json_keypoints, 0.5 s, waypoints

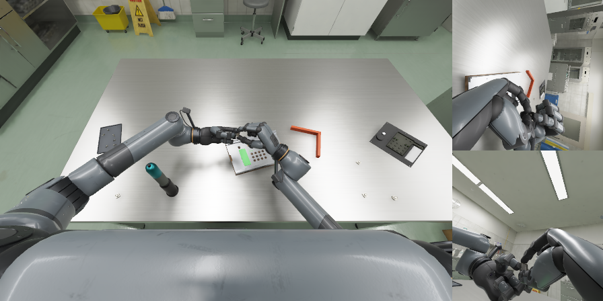R 469 -50 159, 40 85 -35, 47 13 87, 3, tips 17 32 124, 25 59 125, 6 44 67, -13 42 60. L 468 -40 153, -40 -85 34, -54 52 66, 0, tips 17 -36 108, 25 -56 110, 6 -45 64, -14 -43 57. Base. Head 0 60. Camera 117 0 647, 50 0 -87, 0 -100 0
{"right": {"points": [420.9, -151.6, 200.3, 463.7, -51.4, 148.7, 474.7, -48.3, 169.0], "thumb": [16.6, 31.6, 123.5], "index": [24.6, 58.9, 124.9], "middle": [5.6, 43.9, 66.8], "ring": [-13.4, 41.6, 60.0]}, "left": {"points": [515.9, 61.4, 111.2, 462.4, -35.3, 159.1, 473.3, -45.7, 146.0], "thumb": [17.0, -36.3, 107.8], "index": [24.7, -55.8, 109.6], "middle": [5.6, -45.2, 63.6], "ring": [-13.5, -42.5, 56.6]}, "base": [0.0, 0.0, 0.000], "head": [-0.002, 1.046]}

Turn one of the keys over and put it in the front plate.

{"right": {"points": [420.9, -151.7, 200.2, 464.4, -51.3, 149.8, 474.0, -48.6, 167.7], "thumb": [16.8, 36.6, 122.5], "index": [23.6, 53.3, 123.1], "middle": [5.6, 43.9, 66.7], "ring": [-13.2, 41.3, 60.2]}, "left": {"points": [516.0, 61.4, 111.3, 461.6, -34.5, 160.2, 474.1, -46.5, 145.2], "thumb": [17.0, -33.2, 107.7], "index": [24.8, -60.4, 109.6], "middle": [5.6, -45.2, 64.6], "ring": [-13.4, -42.6, 56.5]}, "head": [-0.004, 1.046]}
